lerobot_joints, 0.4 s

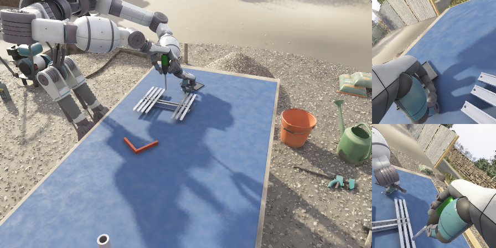R joints 134 58 -120 111 95 -27 -1, 720 -172 329, 16 13 -98, 62 76 20, 21, tips 22 36 154, 34 77 155, 9 78 154. L joints 86 35 -93 92 35 -95 125, 738 204 -1, 1 3 -100, -49 -87 -3, 0, tips 24 -50 133, 28 -66 135, 9 -54 86. Torso joints 490. Base. Camera 1231 -1426 968, -24 77 -59, 95 31 2
{"right_j1.pos": 134.0, "right_j2.pos": 58.5, "right_j3.pos": -120.0, "right_j4.pos": 111.3, "right_j5.pos": 95.3, "right_j6.pos": -27.2, "right_j7.pos": -1.0, "right_grip.pos": 18, "right_thumb_x.pos": 21.6, "right_thumb_y.pos": 36.1, "right_thumb_z.pos": 153.6, "right_index_x.pos": 34.0, "right_index_y.pos": 77.3, "right_index_z.pos": 154.7, "right_middle_x.pos": 9.0, "right_middle_y.pos": 78.3, "right_middle_z.pos": 154.2, "left_j1.pos": 85.9, "left_j2.pos": 35.2, "left_j3.pos": -93.2, "left_j4.pos": 92.1, "left_j5.pos": 35.0, "left_j6.pos": -95.1, "left_j7.pos": 124.6, "left_grip.pos": 0, "left_thumb_x.pos": 24.1, "left_thumb_y.pos": -50.0, "left_thumb_z.pos": 132.9, "left_index_x.pos": 27.7, "left_index_y.pos": -66.0, "left_index_z.pos": 134.9, "left_middle_x.pos": 8.7, "left_middle_y.pos": -54.1, "left_middle_z.pos": 86.1, "t1.pos": 490.3, "forward.pos": 0.0, "left.pos": 0.0, "turn_left.pos": 0.0}

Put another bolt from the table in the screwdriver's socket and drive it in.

{"right_j1.pos": 134.0, "right_j2.pos": 58.5, "right_j3.pos": -120.0, "right_j4.pos": 111.4, "right_j5.pos": 95.2, "right_j6.pos": -27.3, "right_j7.pos": -0.9, "right_grip.pos": 5, "right_thumb_x.pos": 24.6, "right_thumb_y.pos": 63.7, "right_thumb_z.pos": 144.6, "right_index_x.pos": 31.0, "right_index_y.pos": 63.3, "right_index_z.pos": 149.7, "right_middle_x.pos": 8.8, "right_middle_y.pos": 65.5, "right_middle_z.pos": 148.3, "left_j1.pos": 86.0, "left_j2.pos": 35.2, "left_j3.pos": -93.1, "left_j4.pos": 92.3, "left_j5.pos": 35.1, "left_j6.pos": -95.2, "left_j7.pos": 124.5, "left_grip.pos": 0, "left_thumb_x.pos": 25.1, "left_thumb_y.pos": -52.0, "left_thumb_z.pos": 131.9, "left_index_x.pos": 28.2, "left_index_y.pos": -63.7, "left_index_z.pos": 133.9, "left_middle_x.pos": 8.7, "left_middle_y.pos": -55.0, "left_middle_z.pos": 84.6, "t1.pos": 490.4, "forward.pos": 0.0, "left.pos": 0.0, "turn_left.pos": 0.0}
